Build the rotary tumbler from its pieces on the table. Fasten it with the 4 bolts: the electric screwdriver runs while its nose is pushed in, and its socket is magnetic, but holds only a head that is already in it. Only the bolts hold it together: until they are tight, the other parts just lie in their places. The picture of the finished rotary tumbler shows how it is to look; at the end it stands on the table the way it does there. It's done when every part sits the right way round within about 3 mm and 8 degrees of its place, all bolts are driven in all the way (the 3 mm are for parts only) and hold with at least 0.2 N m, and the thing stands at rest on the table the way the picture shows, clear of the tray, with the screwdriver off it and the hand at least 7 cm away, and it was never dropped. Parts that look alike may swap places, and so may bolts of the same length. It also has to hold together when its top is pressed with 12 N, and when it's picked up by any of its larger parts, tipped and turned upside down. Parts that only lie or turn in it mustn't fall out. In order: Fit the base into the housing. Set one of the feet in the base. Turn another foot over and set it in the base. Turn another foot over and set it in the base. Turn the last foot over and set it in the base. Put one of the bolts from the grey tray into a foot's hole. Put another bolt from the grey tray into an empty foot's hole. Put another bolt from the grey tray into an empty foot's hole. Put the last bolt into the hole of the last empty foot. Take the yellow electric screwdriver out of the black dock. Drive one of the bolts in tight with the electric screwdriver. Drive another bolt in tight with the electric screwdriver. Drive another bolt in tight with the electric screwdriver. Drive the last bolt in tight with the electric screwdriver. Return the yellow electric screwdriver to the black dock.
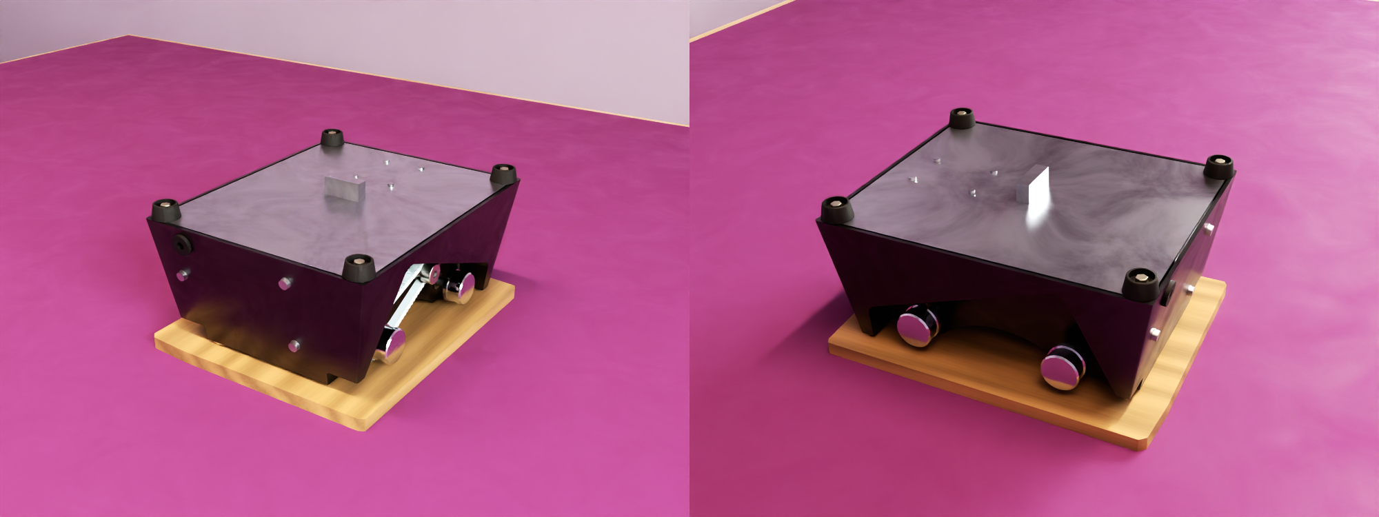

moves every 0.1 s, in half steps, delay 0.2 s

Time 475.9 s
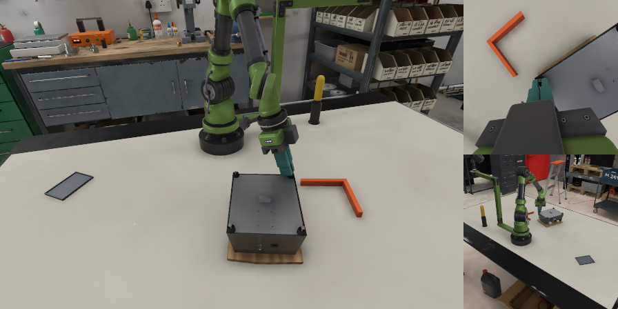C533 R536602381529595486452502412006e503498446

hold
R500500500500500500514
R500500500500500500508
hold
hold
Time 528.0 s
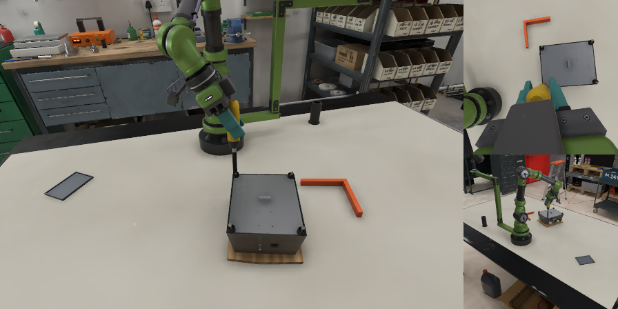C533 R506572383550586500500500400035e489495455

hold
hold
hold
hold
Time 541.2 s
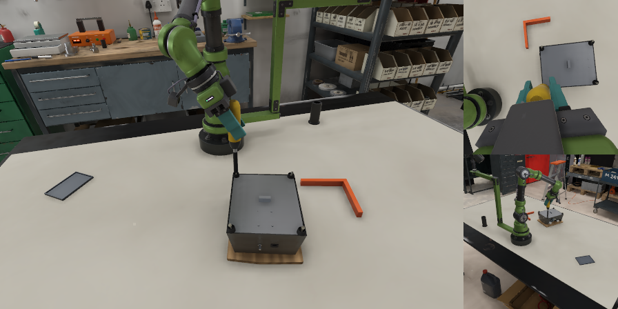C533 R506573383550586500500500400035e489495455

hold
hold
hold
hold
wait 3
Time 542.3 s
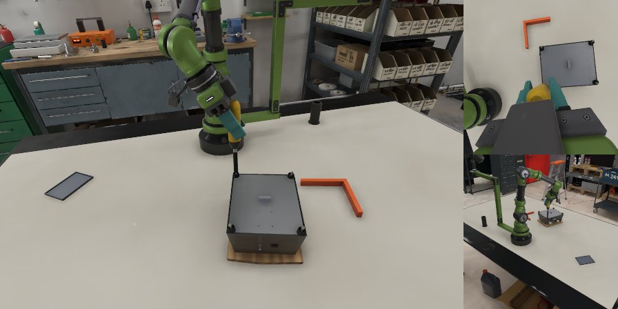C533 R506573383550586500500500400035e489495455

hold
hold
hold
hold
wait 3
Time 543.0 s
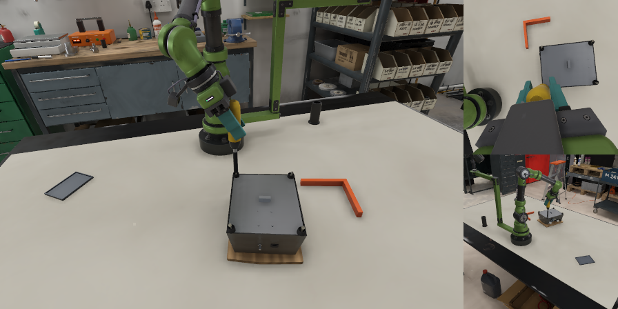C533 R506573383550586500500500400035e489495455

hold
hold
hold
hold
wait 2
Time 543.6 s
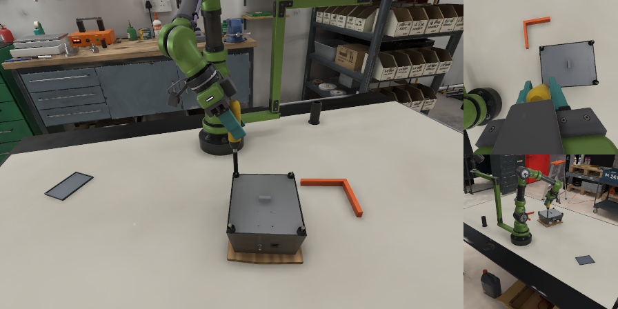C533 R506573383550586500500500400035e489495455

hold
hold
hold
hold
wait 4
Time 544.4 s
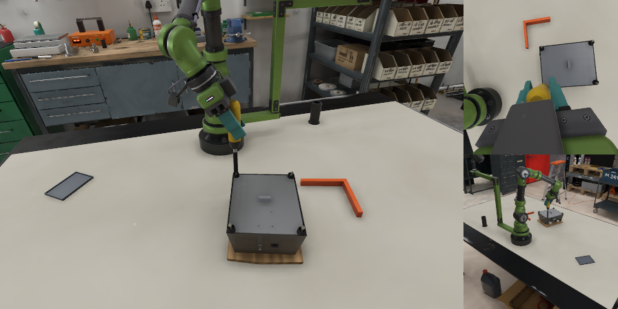C533 R506573383550586500500500400035e489495455

hold
hold
hold
hold
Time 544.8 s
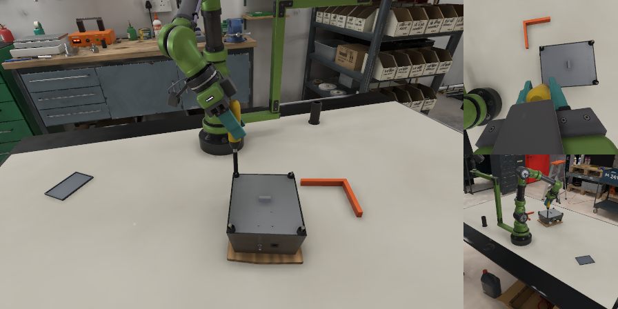C533 R506573383550586500500500400035e489495455

hold
hold
R501506502
R500508503
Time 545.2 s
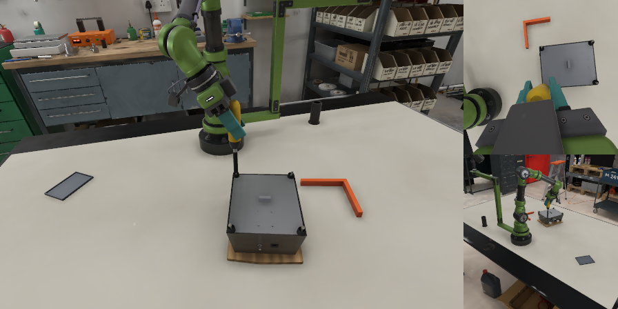C533 R506573383550586500500500400035e489495455

hold
hold
R500508500
hold
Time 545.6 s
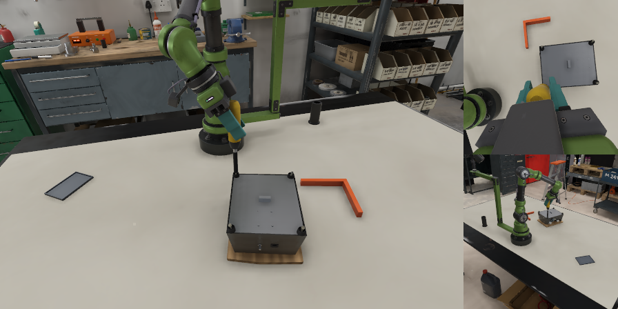C533 R506573383550586500500499400035e489495455

R498508501
hold
hold
R500508500
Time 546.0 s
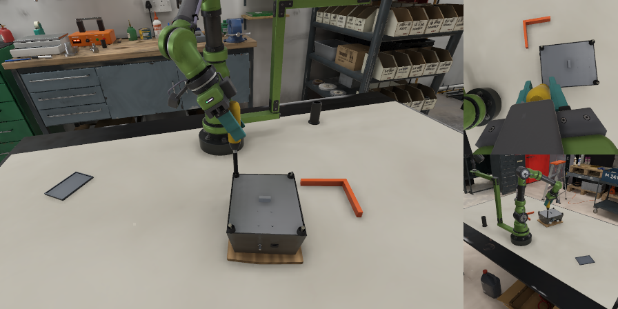C533 R506574383551586500500499400035e489495455

hold
R501508502
hold
hold
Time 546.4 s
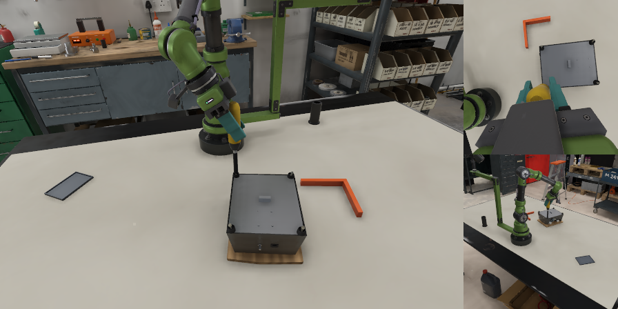C533 R506574383551586500500500400035e489495455

R498508501
hold
hold
hold
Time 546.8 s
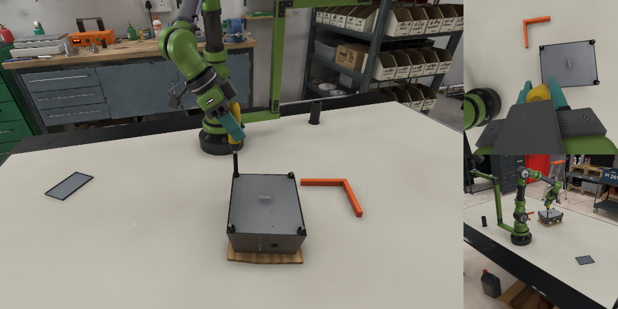C533 R506574383551586500500499400035e489495455

hold
hold
R501508502
hold
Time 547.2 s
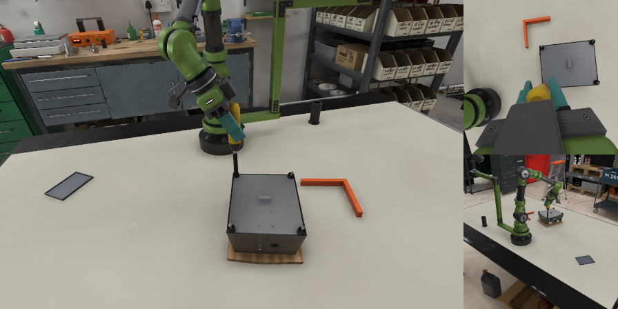C533 R506574383551586500500499400035e489495454

R500508500
hold
R498508501
hold
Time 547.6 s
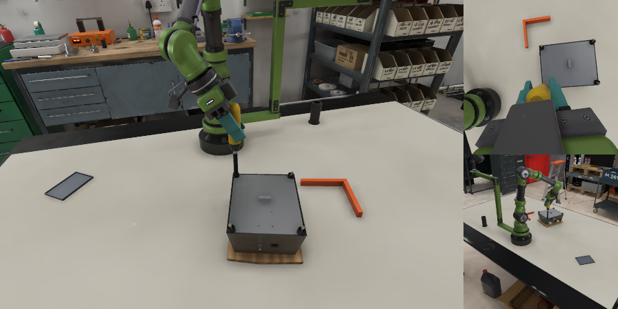C533 R506574383550586500500500400035e489495454

hold
R501508502
hold
hold
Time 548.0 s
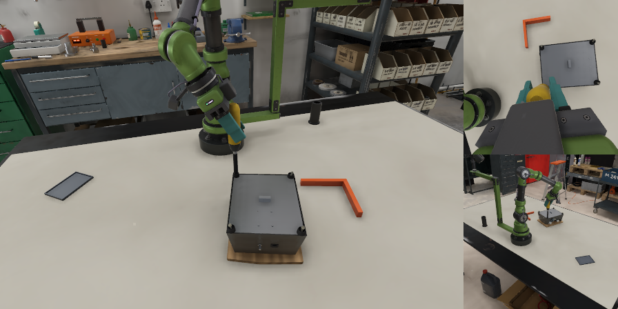C533 R506575383551586500500500400035e489495454

R498508501
hold
hold
R501508502
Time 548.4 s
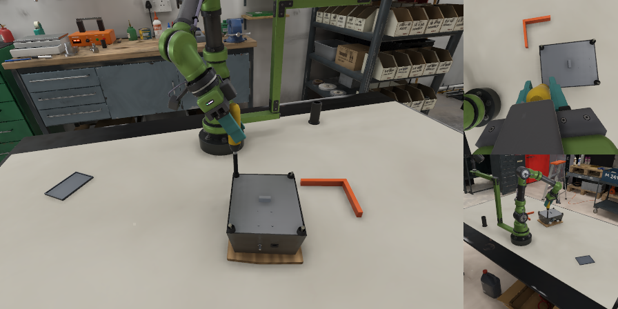C533 R506575383551586500500500400035e489495454

hold
hold
R498508501
hold
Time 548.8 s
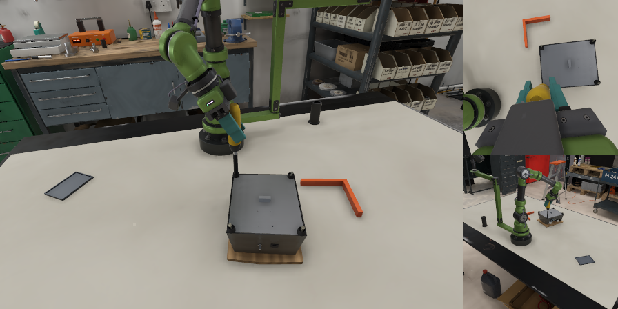C533 R506575383550586500500499400035e489495454

hold
R501508502
hold
R501508502
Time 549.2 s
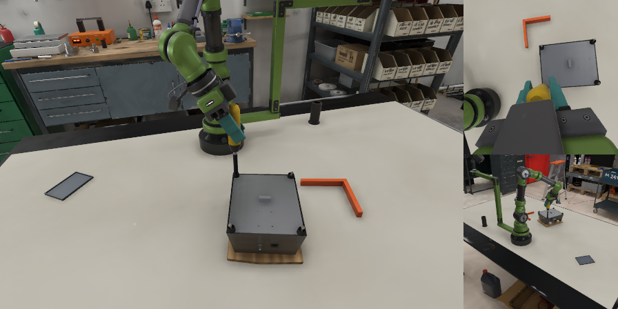C533 R506575383551586500500499400035e489496454

hold
R498508501
hold
hold
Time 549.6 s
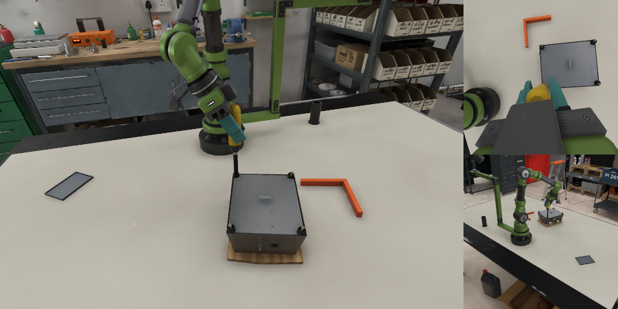C533 R506575383550586500501499400035e489496454

hold
hold
hold
hold
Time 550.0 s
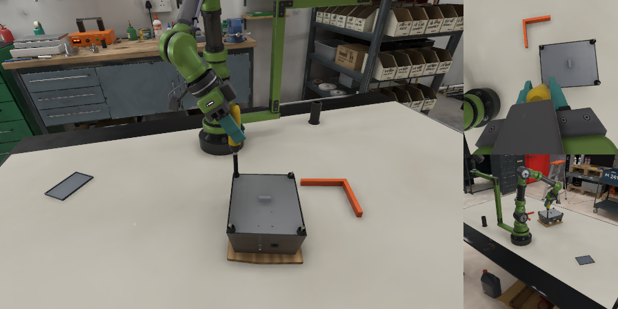C533 R506575383551586500500499400035e489496454

hold
hold
hold
hold
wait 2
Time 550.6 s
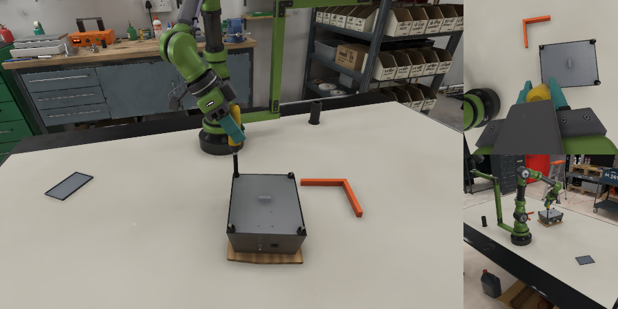C533 R506575383551586500500499400035e489496454

hold
hold
hold
hold
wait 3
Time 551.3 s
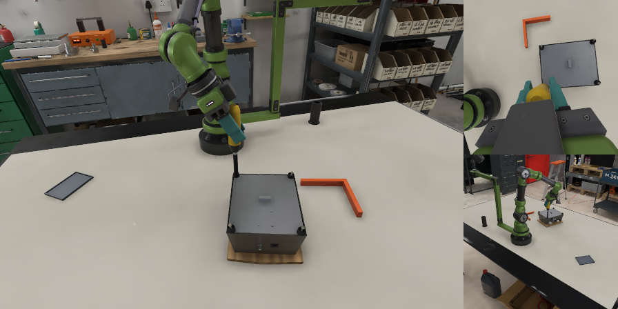C533 R506575383551586499500499400035e489496454

hold
hold
hold
hold
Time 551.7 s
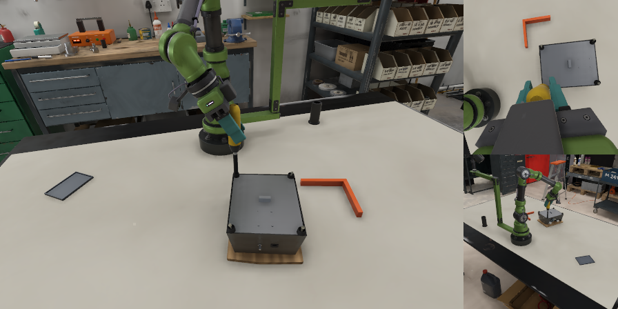C533 R506575383551586499500499400035e489496454

hold
hold
hold
hold
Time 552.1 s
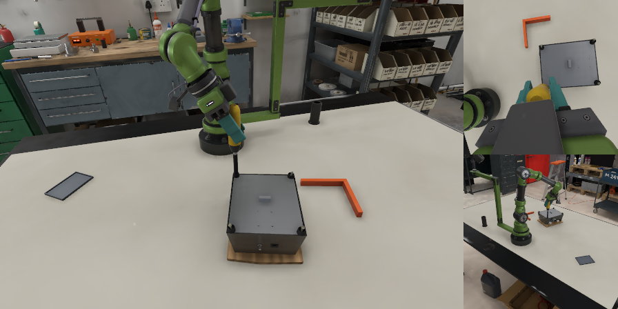C533 R506575383551586499500499400035e489496454

hold
hold
hold
hold
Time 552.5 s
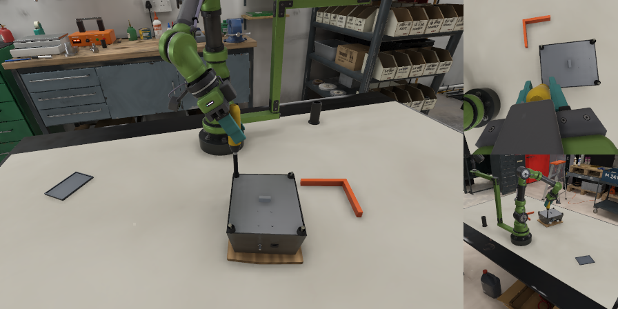C533 R506575383551586499500499400035e489496454

hold
hold
hold
hold
hold
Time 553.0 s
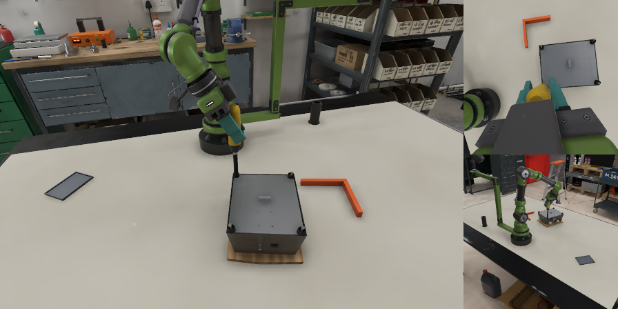C533 R506575383551586499500499400035e489496454

hold
hold
hold
hold
hold
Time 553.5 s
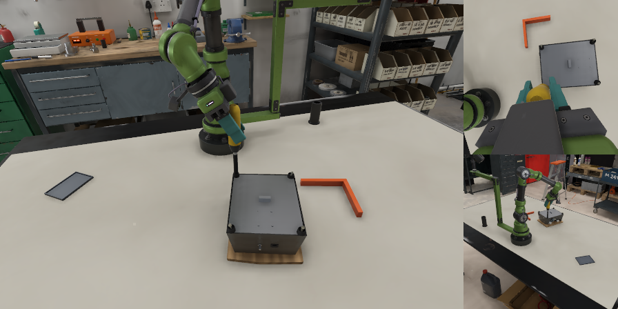C533 R506575383551586499500499400035e489496454

hold
hold
hold
hold
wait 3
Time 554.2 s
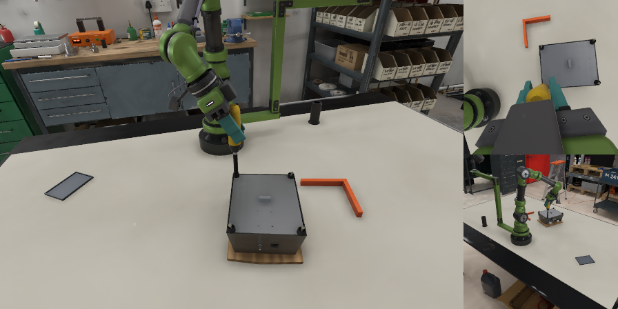C533 R506575383551586499500499400035e489496454

hold
hold
hold
hold
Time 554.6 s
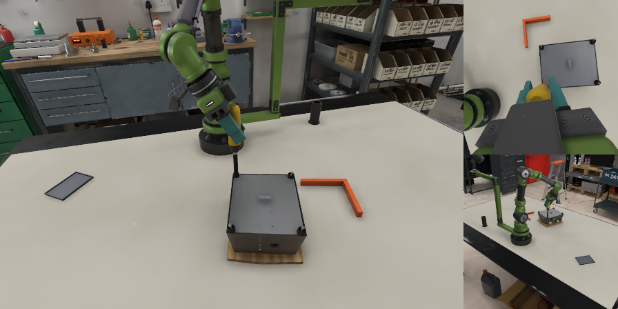C533 R506575383551586499500499400035e489496454

hold
hold
R500506503
R501502502
R501500502
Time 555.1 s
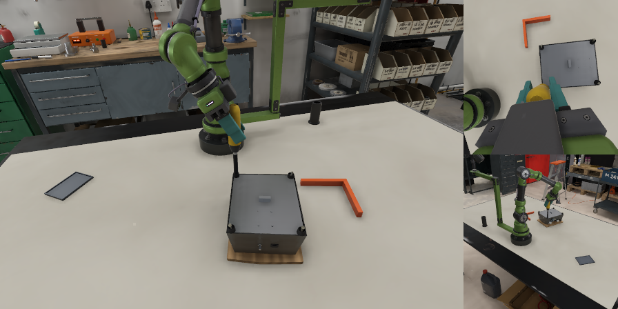C533 R506575383551586499500499400035e489496454

R501500502
R498500501
R498500501
R498498501
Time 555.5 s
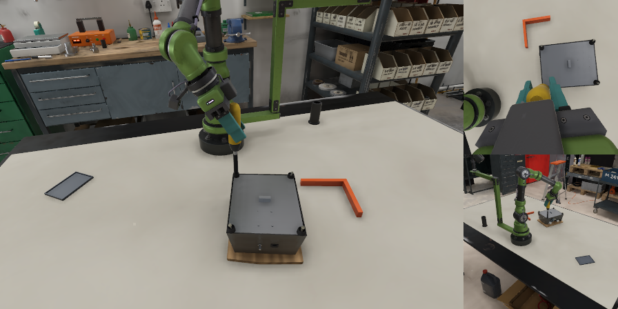C533 R506574383550586499500499400035e489495455

hold
R500496500
R498494501
R498492501
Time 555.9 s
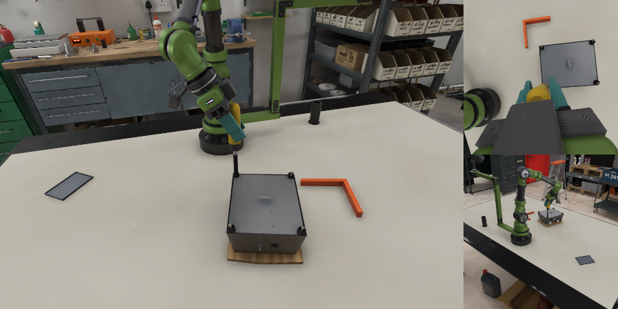C533 R506574383551586499500499400035e489495455

R498490501
R499486498
R500476493
R500476473
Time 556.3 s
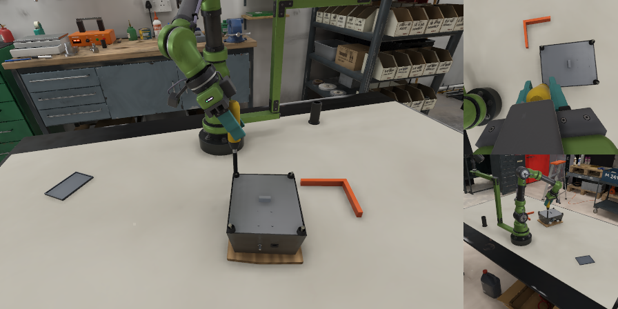C533 R506573383550586500500500400035e489495455

R499486444
R498496422
R497502411
R496502406
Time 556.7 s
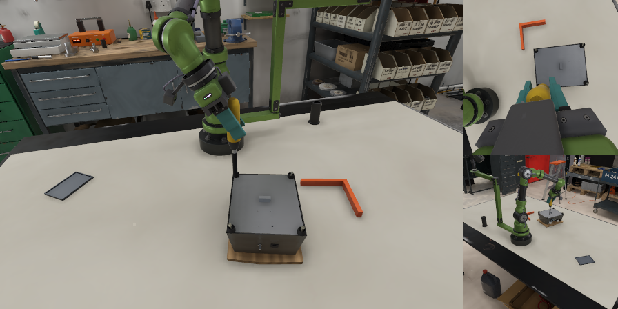C533 R506569375550587500500500400035e489496450

R496500406e505528418
R496500409
R497498411
R496500424
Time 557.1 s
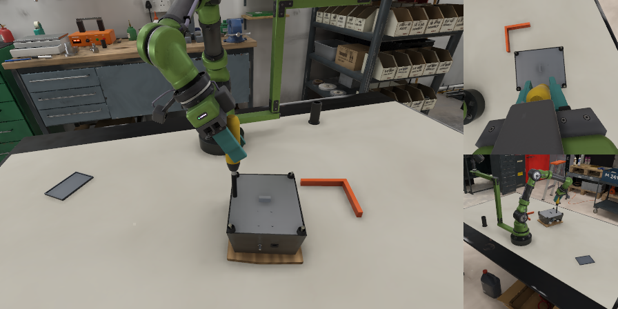C533 R505570355550587500501500400035e489501431

R497502448
R496502471
R499500488
hold
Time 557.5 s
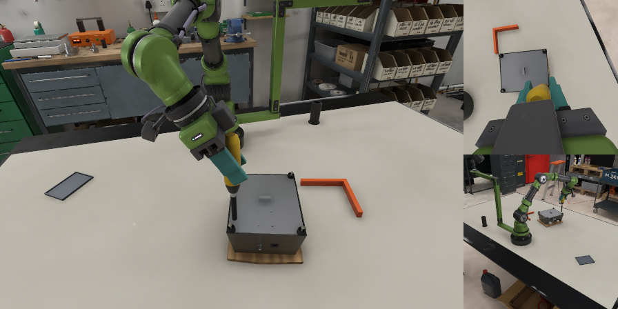C533 R504570341550586500501500400035e488509417

R500498500
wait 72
R496500501
R490500500
R487502499
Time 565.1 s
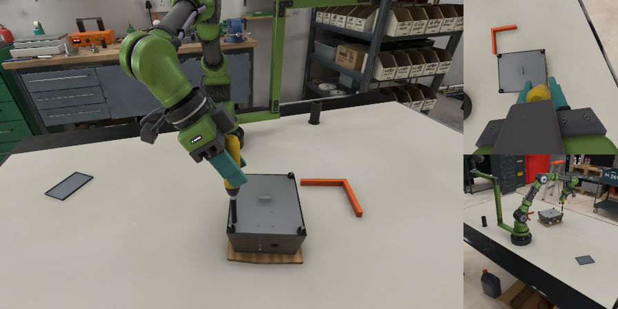C533 R504570340550586500500500400035e488510416

R487504499
R493504500
hold
R502502499
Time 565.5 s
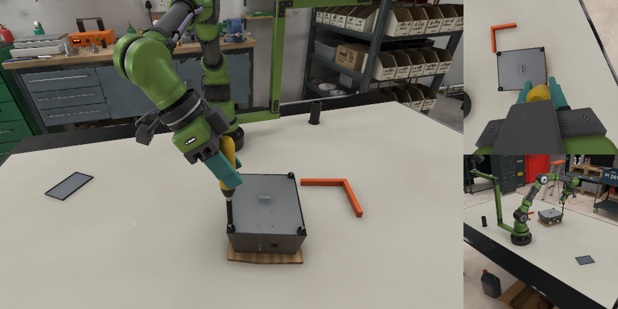C533 R502571340550586500500500400035e487510415

hold
R502502499
R500502500
R500502500
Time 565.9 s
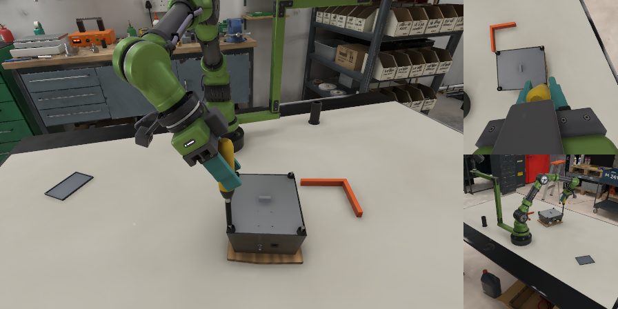C533 R502572340550586500500500400035e487510415

R500502500
hold
hold
hold
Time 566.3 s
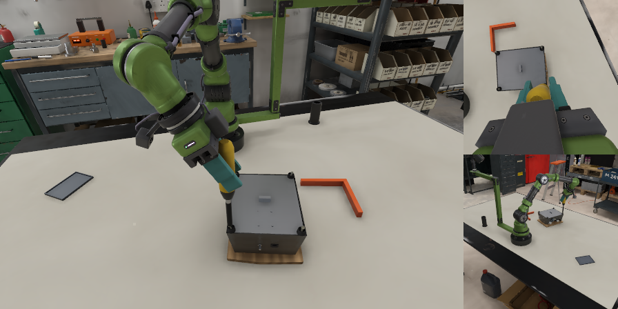C533 R502572339550586500500499400035e487510415

hold
hold
hold
hold
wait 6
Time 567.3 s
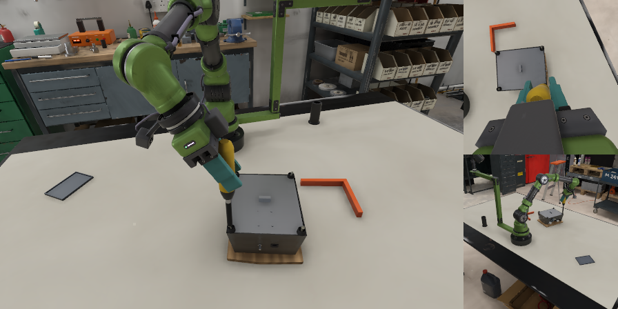C533 R502572339550586500500499400035e487510415

hold
hold
hold
hold
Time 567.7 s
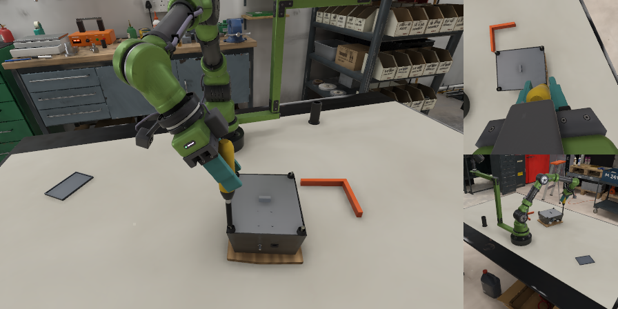C533 R502572339551586500500499400035e487510415

hold
hold
hold
hold
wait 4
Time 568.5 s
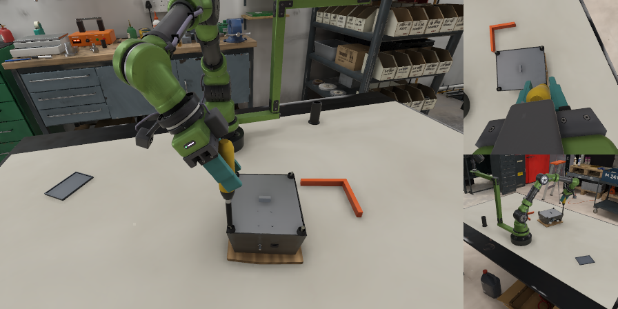C533 R502572339551586500500499400035e487510415

R502500499
R502498499
R504498499
R503498500
R500498500
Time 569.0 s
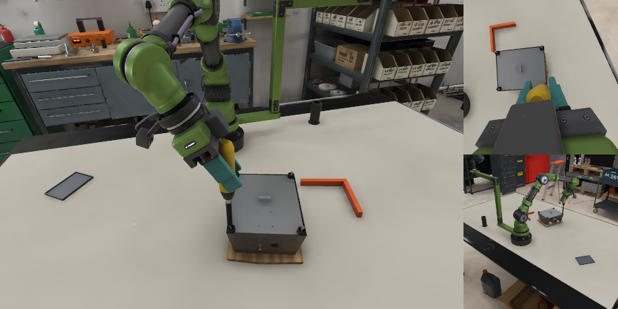C533 R502572339550586500500500400035e487510415

hold
hold
R500500500
hold
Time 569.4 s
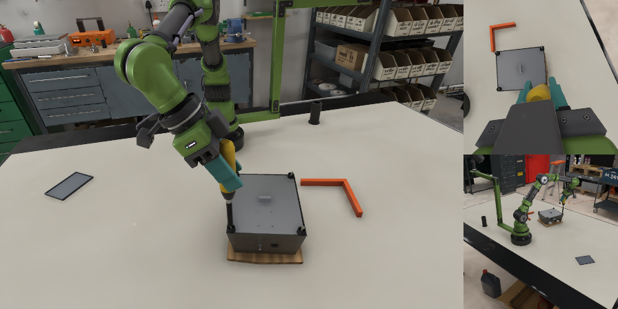C533 R502572339550586500500500400035e487510415

hold
R500500500
hold
hold
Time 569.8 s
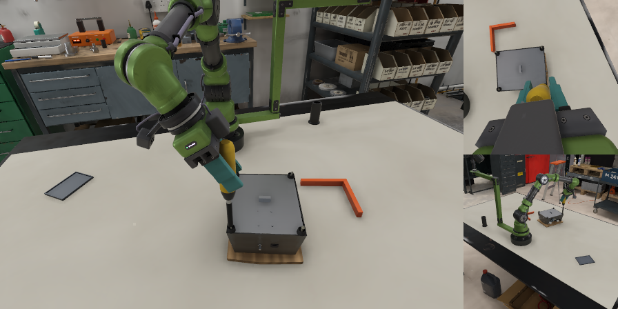C533 R502572339550586500500500400035e487510415

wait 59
R500500500
R500504500
R500508500
R498510501
R498514501
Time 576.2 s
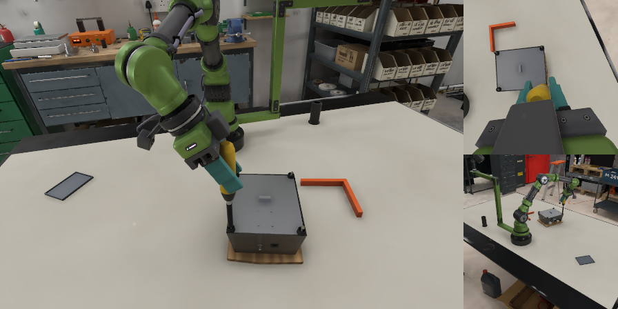C533 R502573339550586500500500400035e487510415

hold
hold
hold
R500510500
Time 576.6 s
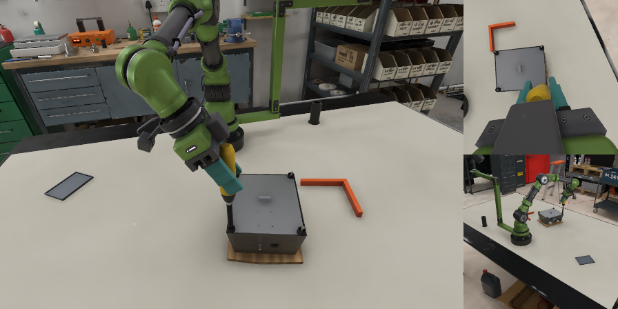C533 R502574339551586500500499400035e487510415

R500512500
hold
hold
hold
